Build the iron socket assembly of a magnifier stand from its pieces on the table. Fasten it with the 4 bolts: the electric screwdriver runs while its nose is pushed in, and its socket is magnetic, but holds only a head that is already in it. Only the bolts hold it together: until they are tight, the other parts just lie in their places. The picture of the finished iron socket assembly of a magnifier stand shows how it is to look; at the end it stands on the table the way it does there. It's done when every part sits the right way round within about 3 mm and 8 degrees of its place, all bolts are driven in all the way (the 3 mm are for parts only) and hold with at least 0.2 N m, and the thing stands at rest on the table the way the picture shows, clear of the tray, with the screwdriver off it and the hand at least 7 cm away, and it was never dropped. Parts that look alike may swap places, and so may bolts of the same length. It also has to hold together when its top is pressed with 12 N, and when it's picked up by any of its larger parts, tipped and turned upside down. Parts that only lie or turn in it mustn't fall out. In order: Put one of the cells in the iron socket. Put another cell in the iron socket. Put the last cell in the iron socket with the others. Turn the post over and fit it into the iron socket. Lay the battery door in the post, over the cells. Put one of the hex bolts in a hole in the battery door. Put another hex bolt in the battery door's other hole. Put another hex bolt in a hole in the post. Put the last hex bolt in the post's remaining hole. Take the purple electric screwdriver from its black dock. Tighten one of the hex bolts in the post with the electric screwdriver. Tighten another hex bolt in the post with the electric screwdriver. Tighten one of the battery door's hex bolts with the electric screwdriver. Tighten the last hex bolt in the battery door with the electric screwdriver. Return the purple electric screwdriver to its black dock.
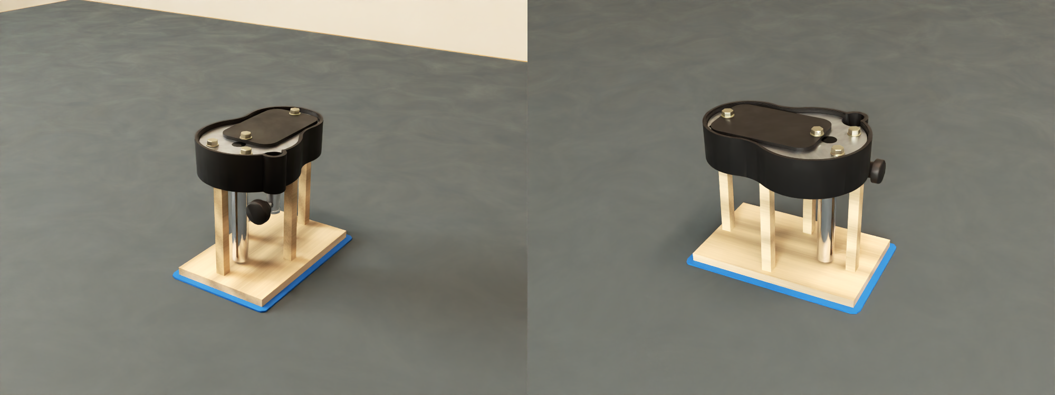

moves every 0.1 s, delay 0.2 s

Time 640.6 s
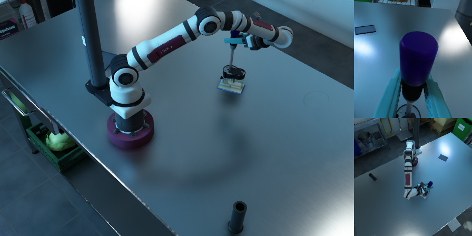C547 R553723561439548563572501569029

R500499499
hold
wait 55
R502498500499500498500
R505496499498501496500
R508496499497503494500
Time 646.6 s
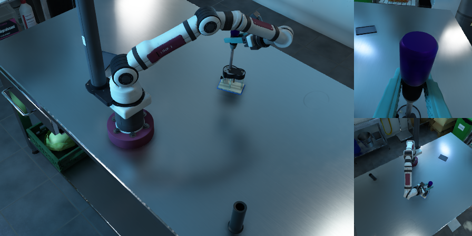C547 R552723561439548563572501570029

R511499499497504492500
R511501499497504492500
R509500499497503493500
R505500499498502496500
hold
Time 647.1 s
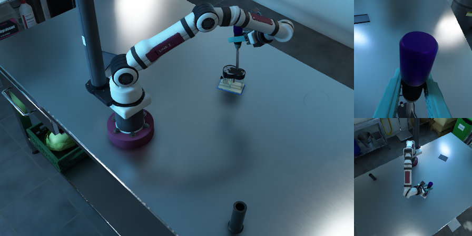C547 R556722561446556563574497567029

hold
hold
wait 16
R501500499
R503501497
R505503496
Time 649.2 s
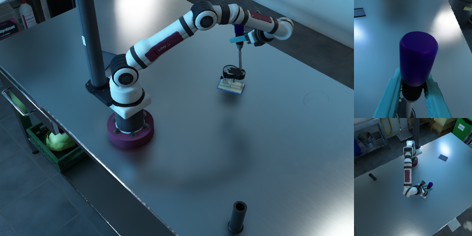C547 R558722561450560563576494565029

hold
hold
hold
hold
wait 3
R500499501
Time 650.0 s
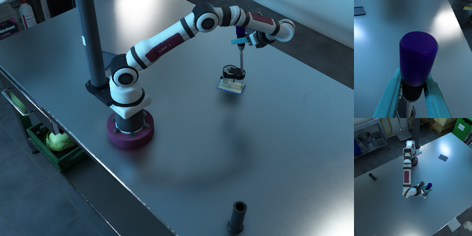C547 R559723560450560563576494565029

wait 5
R500500499
hold
R500500499
R500499499
hold
hold
hold
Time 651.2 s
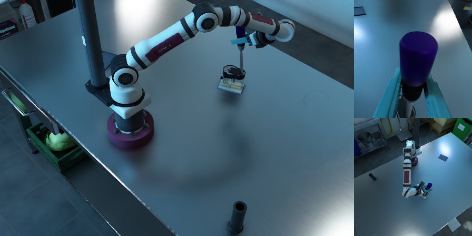C547 R559723559451560563576494565029

hold
R500501500
R501503500
R501504500
hold
R500501499
hold
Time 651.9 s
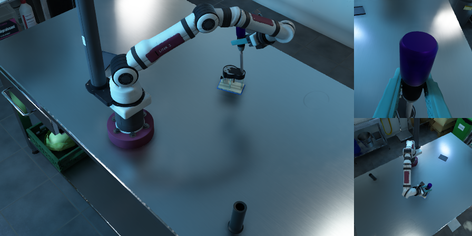C547 R560724559450560563576494565029

hold
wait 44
R501500500500500501500
R504499499501500503500
R508497496503500506500
R511496494505500509500
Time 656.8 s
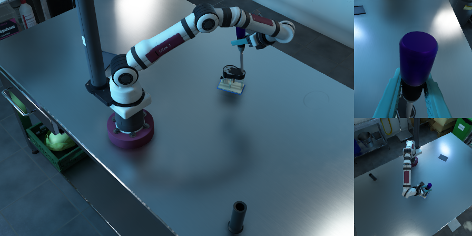C547 R560724559451560563576494565029

R511497494505500509500
R508498496504501506500
hold
hold
hold
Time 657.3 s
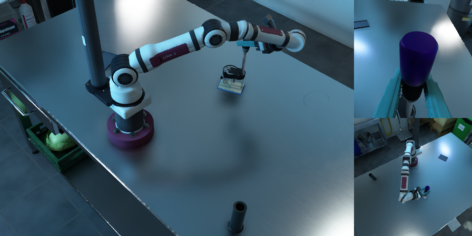C547 R564723557443550566576500565029

hold
hold
hold
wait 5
R500500500
R500501500
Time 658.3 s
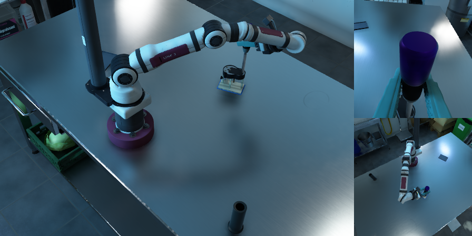C547 R564723557444548567576500565029

hold
hold
hold
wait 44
R501501500
R501503500
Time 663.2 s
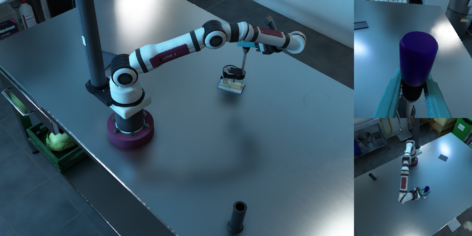C547 R564723557444548567576500565029

R500505500
R500506499
hold
R500504500
R500504500
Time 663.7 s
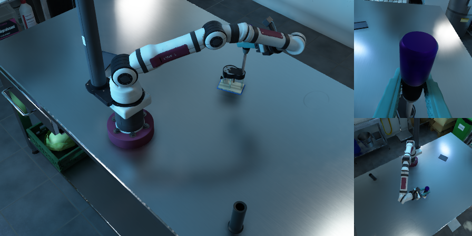C547 R565724557443548567576500564029

R500505500
hold
R500505500
hold
hold
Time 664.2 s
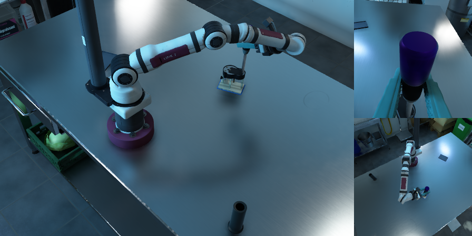C547 R565725557443548567576500564029

R500505500
hold
R500505500
hold
R500506500
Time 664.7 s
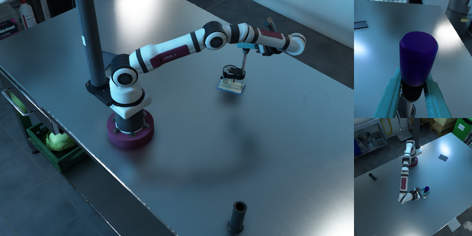C547 R565725557443548567576500564029

hold
R500505500
hold
R500505500
hold
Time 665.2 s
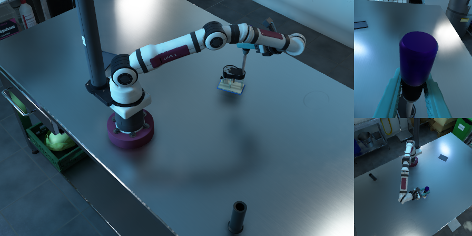C547 R565725557443548567576500564029

R500505500
hold
R500506500
hold
R500505500
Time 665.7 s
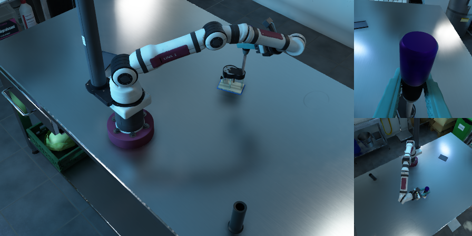C547 R565725557443548567576500564029

hold
hold
R500505500
hold
hold
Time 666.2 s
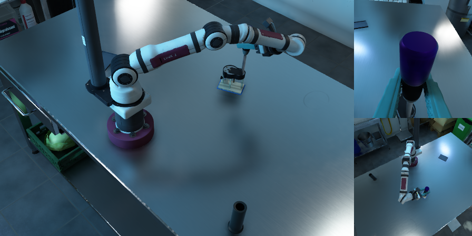C547 R565725557443548567576500565029

R500506500500500500500
hold
hold
hold
hold
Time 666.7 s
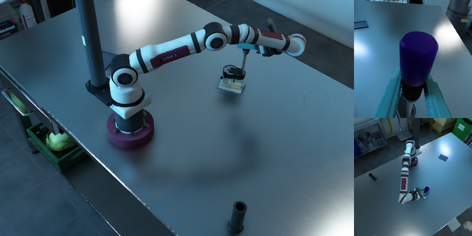C547 R565725557443548567576500565029

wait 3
R499505500
R499503500500499500500
R500500500500497500500
R500498500500497500500
R500499500
hold
hold
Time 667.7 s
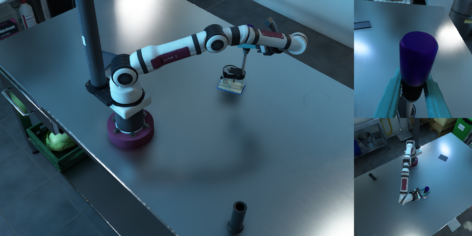C547 R565724557441548565574500567029

hold
hold
R500500500
R500498499500498500500
R500495499500497500500
R500493500500497500500
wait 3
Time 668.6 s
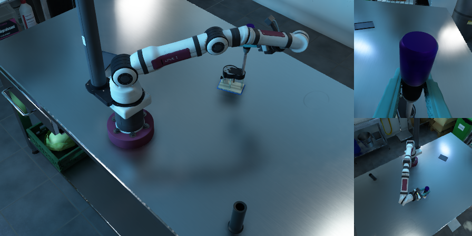C547 R565723556439548563572500569029

hold
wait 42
R500499498500500499500
R502496490499499496500
R505497479497497493500
R508506465495494488500
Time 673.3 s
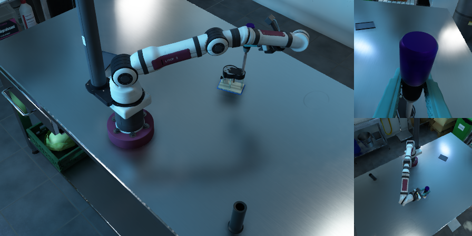C547 R565723556439548563572500570029

R510517455494492485500
R510522448493490485500
R509522445492488486500
R505521444492487487500
R502519445492487488500
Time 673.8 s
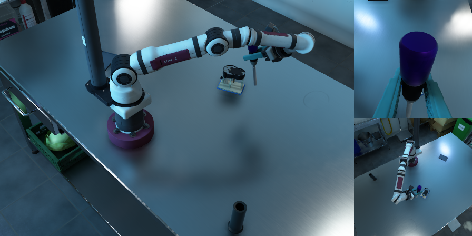C547 R569727537445565552563491577029

R503516445491486490500
R503512445491485491500
R500510445492485493500
R497508444492485494500
R495506444492484495500
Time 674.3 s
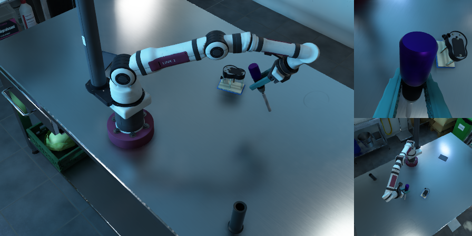C547 R572737509450581530541492591029

R495503444491483496500
R494500442491483498500
R493497440492483500500
R492496440492483501500
R491494442492483502500
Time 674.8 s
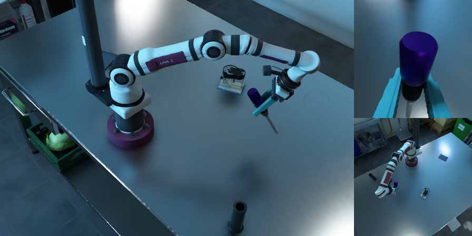C547 R570739479452588505513502599029

R490492442492482504500
R488491442492482505500
R487488444493483507500
R486485446493483508500
R485483446493483509500
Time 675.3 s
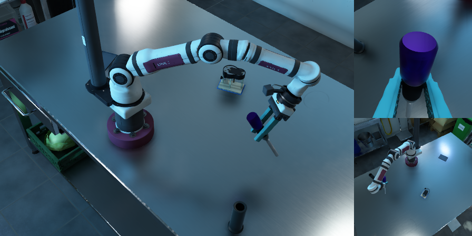C547 R565736449451584479482514597029

R484481445494482510500
R484479448494483512500
R484476451494483513500
R483475452495484515500
R482473451495484516500
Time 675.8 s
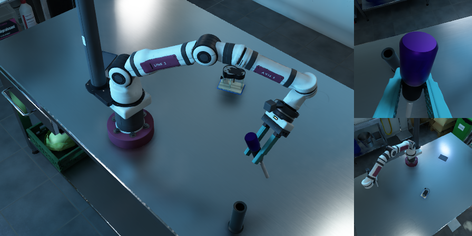C547 R557727420448573455451517585029

R483471453495485517500
R486474458496486517500
R490488469497490514500
R493505482498494509500
R496518491499497504500
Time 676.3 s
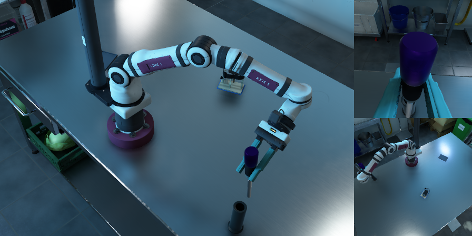C547 R549714396445553436427505568029

R499526497
R501528500
R501528501
R500528500
R500528500
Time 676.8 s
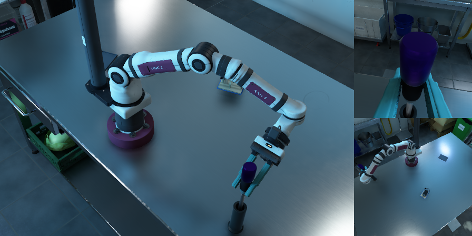C547 R547722391444547432423500564029

R500528500
R501527500
R501525501
R502521501
R502512501
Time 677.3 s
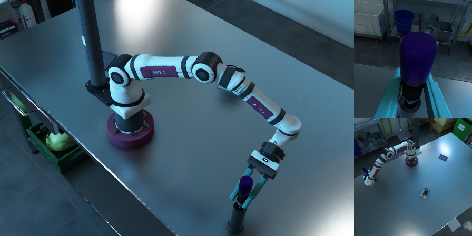C547 R547737391444548432423500564029

hold
R502502502
hold
hold
R502503501501499499521
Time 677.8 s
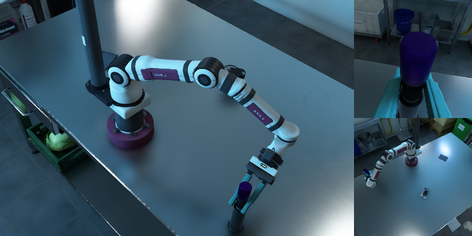C547 R547744391444547432423500564029

hold
hold
hold
R502498503
R508492510
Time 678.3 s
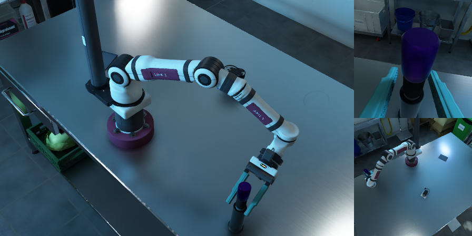C547 R547744391445548432422500563050

R514487517
R517484521
R517484523
R515485520
R511489514
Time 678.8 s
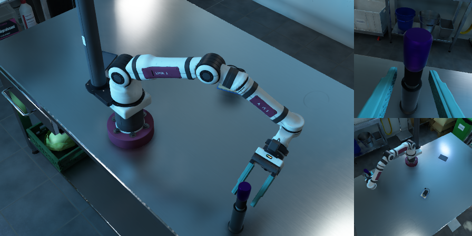C547 R552740398445548432422500563050

R506494507
hold
hold
hold
hold
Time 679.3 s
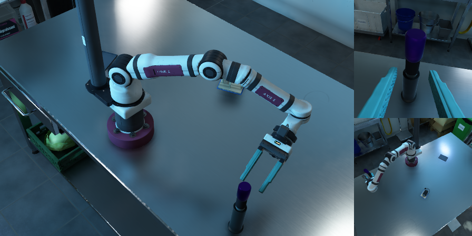C547 R557735404445548432422500563050

hold
hold
hold
hold
hold
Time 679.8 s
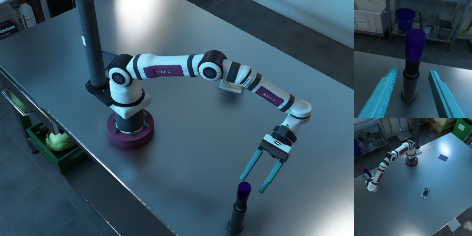C547 R557735404445548432422500563050

hold
hold
hold
hold
hold
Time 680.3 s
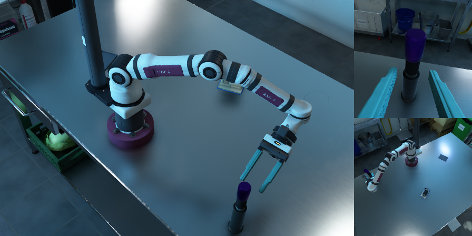C547 R557735404445548432422500563050

done
